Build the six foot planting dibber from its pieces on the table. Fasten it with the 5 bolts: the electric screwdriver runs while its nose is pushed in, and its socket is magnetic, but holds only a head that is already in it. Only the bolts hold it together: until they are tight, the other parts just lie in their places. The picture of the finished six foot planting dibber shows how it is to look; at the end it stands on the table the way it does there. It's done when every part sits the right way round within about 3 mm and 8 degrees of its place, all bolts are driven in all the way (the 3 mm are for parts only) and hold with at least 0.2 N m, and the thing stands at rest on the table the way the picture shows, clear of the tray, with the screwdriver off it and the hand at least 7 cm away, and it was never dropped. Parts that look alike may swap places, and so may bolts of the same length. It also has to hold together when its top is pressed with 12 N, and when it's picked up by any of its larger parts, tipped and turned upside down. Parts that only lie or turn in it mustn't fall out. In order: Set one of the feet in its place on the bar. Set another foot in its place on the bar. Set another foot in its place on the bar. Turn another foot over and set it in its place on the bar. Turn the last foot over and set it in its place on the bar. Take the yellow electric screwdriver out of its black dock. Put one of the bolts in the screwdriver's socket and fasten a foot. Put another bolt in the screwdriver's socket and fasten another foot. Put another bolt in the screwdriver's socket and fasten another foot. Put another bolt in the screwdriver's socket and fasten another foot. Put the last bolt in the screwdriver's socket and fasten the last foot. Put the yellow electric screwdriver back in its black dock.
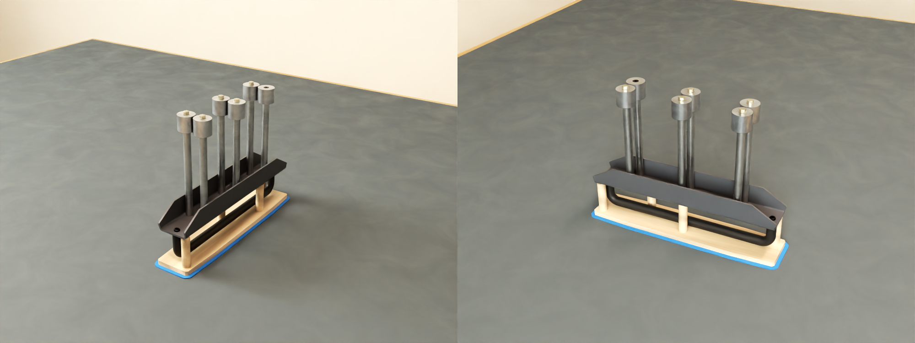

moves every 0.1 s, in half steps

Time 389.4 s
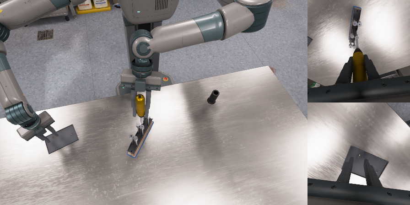C560 R381724323501600500571499570034e351618394 L491659322496591459600500490033e574585376

R501504502500502500500
R501508502
R504510502500504500500
R504510502
R502512503
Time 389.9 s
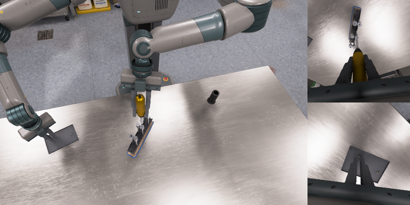C560 R381727323501600500572499569010e351619393 L491659322496591459600500490033e574585376

R501512502
R499510503
R499506503
R500504504
R502502503
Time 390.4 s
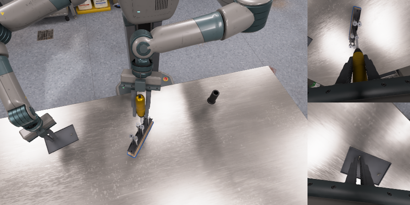C560 R381729323501600500572499569010e352620393 L491659322496591459600500490033e574585376

R502502503
R503502501
hold
R502500503
R500500504
R500502504
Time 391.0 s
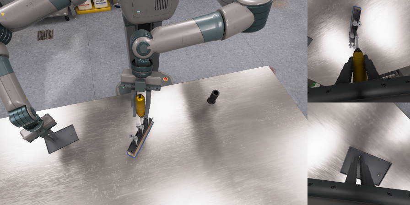C560 R381730323501600500572499569010e352620393 L491659322496591459600500490033e574585376

R500504504
R501496502500500500503
R501496502500500500503
R500496500500500500495
hold
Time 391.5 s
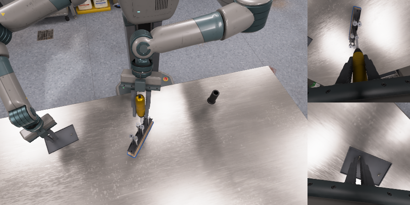C560 R381730323501600500572499569005e352621392 L491659322496591459600500490033e574585376

hold
hold
R502498503
R500496504
R499496505
R497496506
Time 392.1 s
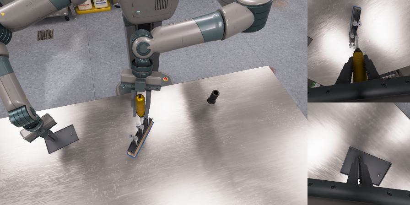C560 R381730323501600500572499569005e352620393 L491659322496591459600500490033e574585376

R497496506
R498496508
R499496505500500500495
hold
hold
